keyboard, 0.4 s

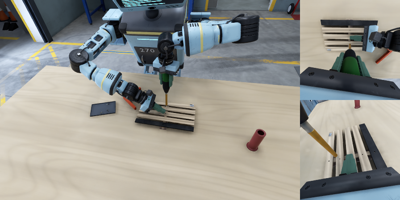R 17 730 644, 79 59 -19, -23 0 -97, 0. L 39 560 678, 0 100 -1, -89 0 45, 37. Base. Camera 767, -5 70 71, 100 7 0

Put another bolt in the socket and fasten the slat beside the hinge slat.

L> f6 s3 x37
